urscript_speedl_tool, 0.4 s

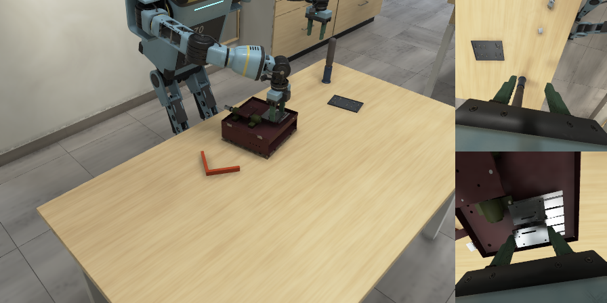R 199 883 1360, 1 100 0, 58 0 82, 65. L 408 720 1788, -1 100 0, -70 -1 72, 59. Base. Camera 1768, 0 62 78, 100 0 0

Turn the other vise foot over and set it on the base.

speedl(in_tool([0.001, -0.002, 0.022, -0.01, 0.03, -0.02]), a=5) # right
rq_move(127) # right
speedl(in_tool([0.000, 0.000, 0.000, 0.00, 0.00, 0.00]), a=5) # left
rq_move(119) # left
set_base([0.000, 0.000, 0.000])
